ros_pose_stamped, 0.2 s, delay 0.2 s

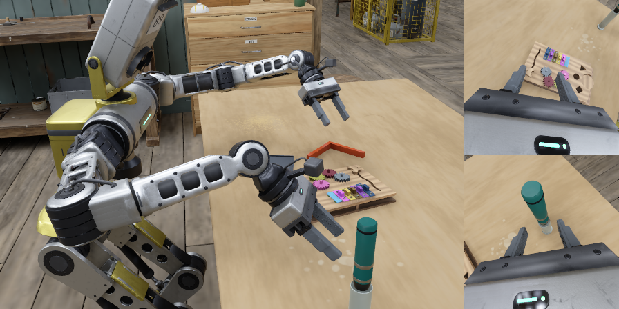R 546 -440 186, 70 -12 -70, -17 -98 0, 60. L 613 151 179, 45 -63 -63, -82 -58 0, 60. Base. Camera 447 -1137 691, -9 90 -43, 100 8 -4
right_pose: {position: {x: 0.5464, y: -0.4398, z: 0.1861}, orientation: {x: 0.918, y: -0.081, z: 0.386, w: 0.032}}
right_gripper: {position: 0.0599}
left_pose: {position: {x: 0.6127, y: 0.1506, z: 0.1788}, orientation: {x: 0.803, y: -0.415, z: 0.380, w: 0.197}}
left_gripper: {position: 0.0601}
base: {forward: 0.0000, left: 0.0000, turn_left: 0.000}

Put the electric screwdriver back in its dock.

right_pose: {position: {x: 0.5439, y: -0.4391, z: 0.1886}, orientation: {x: 0.919, y: -0.081, z: 0.385, w: 0.031}}
left_pose: {position: {x: 0.6128, y: 0.1506, z: 0.1788}, orientation: {x: 0.803, y: -0.416, z: 0.380, w: 0.196}}
